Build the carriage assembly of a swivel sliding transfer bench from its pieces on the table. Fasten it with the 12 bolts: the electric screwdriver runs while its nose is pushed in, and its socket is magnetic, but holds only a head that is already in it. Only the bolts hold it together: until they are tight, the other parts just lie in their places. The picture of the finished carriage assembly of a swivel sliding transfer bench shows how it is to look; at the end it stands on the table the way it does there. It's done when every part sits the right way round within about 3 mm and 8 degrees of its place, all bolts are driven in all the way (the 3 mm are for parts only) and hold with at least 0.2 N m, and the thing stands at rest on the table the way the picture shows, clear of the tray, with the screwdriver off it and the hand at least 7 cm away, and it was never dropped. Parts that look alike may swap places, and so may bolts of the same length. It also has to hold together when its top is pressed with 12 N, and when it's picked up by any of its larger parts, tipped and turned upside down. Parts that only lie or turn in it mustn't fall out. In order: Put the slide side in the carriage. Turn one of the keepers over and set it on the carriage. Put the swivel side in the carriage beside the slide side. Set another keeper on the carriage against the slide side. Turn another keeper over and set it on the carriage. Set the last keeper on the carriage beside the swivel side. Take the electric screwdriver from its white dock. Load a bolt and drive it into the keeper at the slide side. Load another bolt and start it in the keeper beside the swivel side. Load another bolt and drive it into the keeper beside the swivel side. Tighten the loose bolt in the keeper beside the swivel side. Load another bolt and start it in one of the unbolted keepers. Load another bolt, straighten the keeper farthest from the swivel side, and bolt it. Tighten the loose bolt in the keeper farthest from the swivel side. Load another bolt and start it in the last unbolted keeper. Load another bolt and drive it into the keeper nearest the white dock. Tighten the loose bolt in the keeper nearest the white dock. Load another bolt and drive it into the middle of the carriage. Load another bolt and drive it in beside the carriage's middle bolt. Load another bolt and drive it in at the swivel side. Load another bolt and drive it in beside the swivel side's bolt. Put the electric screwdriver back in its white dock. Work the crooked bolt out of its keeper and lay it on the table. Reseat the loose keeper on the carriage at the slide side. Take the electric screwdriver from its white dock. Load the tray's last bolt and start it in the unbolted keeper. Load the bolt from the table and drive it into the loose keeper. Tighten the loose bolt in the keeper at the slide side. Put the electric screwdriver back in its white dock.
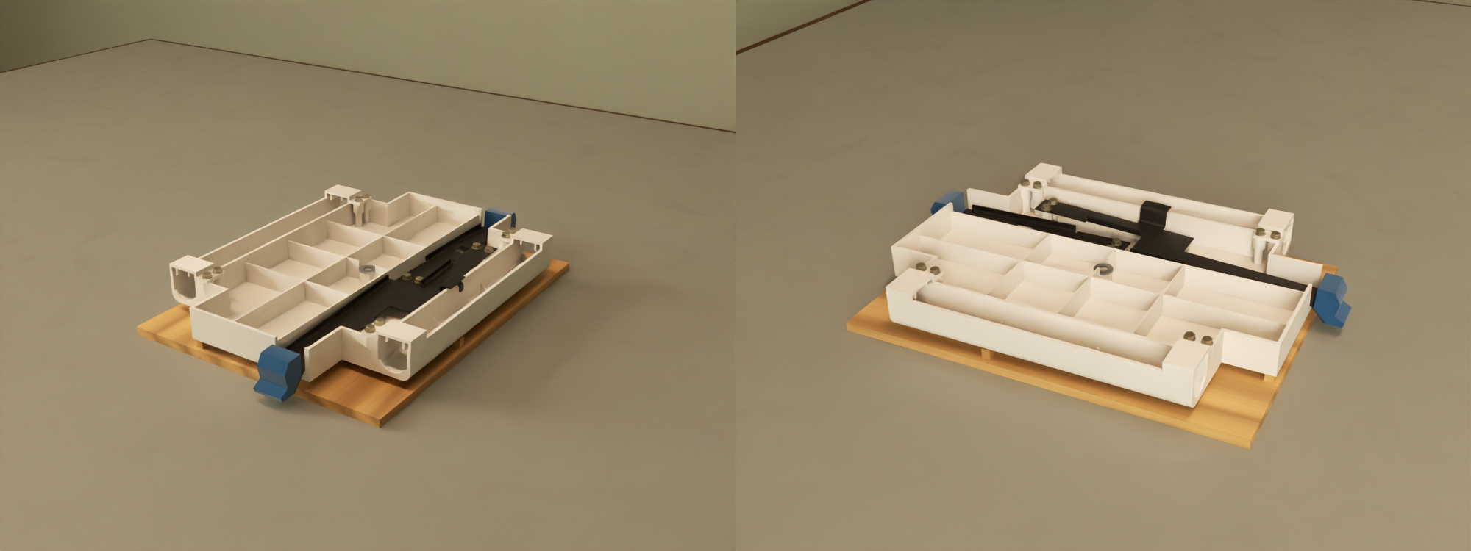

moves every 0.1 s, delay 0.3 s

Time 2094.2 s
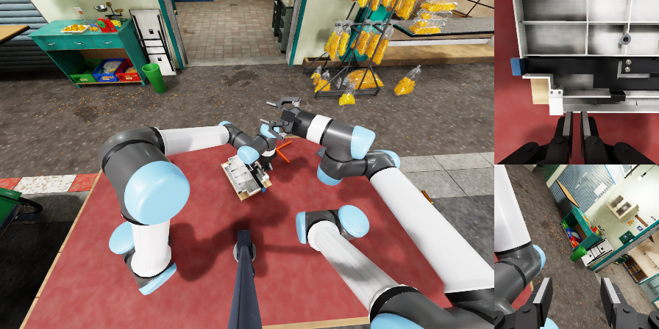C557 R519592360424516563535429561050 L522690369500600500451500587008

R524524531498496488500 L453489504500489500503
R521527536498496486497 L452489504500489500506
R519529538497496485500 L451489504499488501500
R519528536498496486497 L452488503499488501503
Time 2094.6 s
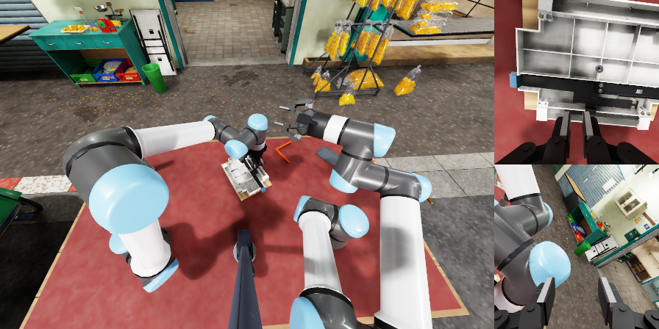C557 R531598365424525560524426562044 L506682371501600501440500580015

R520529538498496486500 L451487503500488501500
R520530539498497486497 L453489502500489501503
R521530540498497485500 L452489502500489501500
R521529540499497485497 L451489503500488501503
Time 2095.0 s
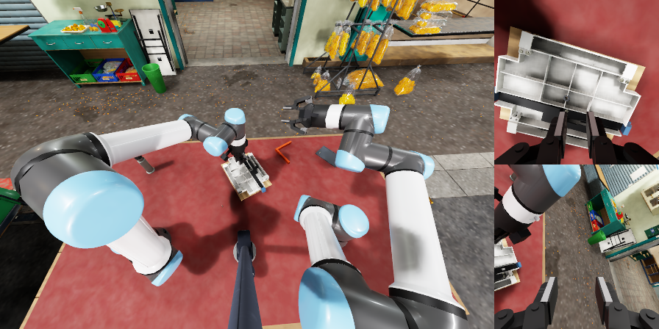C557 R540610382427542553504424565039 L484677372501600500427501568021

R521528537499496486500 L452489503500489501500
R524531537498496485496 L450489503500489501503
R528532533498496485500 L451488503500488501500
R531533530497495485497 L452488504500488501503
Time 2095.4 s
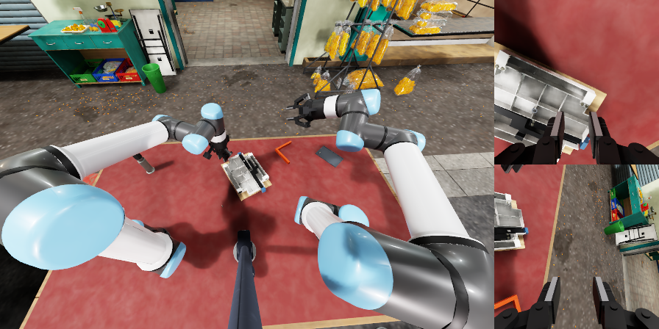C557 R550625401435560546482428567029 L460671374501600501415501553029

R534533526497494485500 L451487504500489501500
R536533522497494485497 L451487503499489501503
R537531517497494485500 L451487503500488501500
R538531513496494485497 L451488503500488501503
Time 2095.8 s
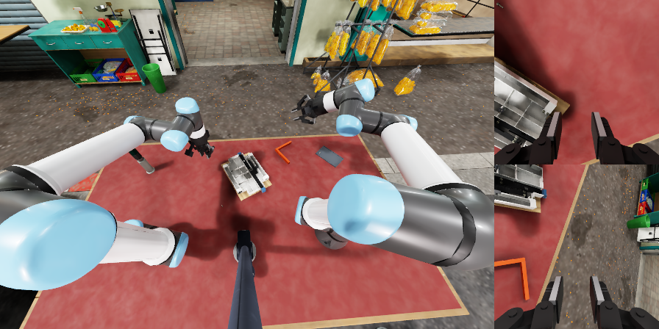C557 R564639413445574538461437567024 L439666375501600501407501537035

R540531509496493486500 L451488503500489501500
R542530506496493487497 L451488503499489501504
R544530502495493487500 L450488503499488501500
R544529500495493487497 L451488503500488501503
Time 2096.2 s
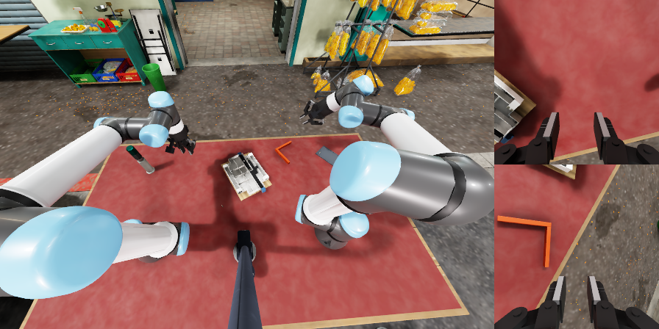C557 R579651417456585530445448566022 L421661377502600502403501522037

R543528499495492487500 L452488504500489501500
R543528498495492488497 L452488504499489501503
R543528497495493488500 L452489503499489501500
R544528497495493488497 L451488503500488501503
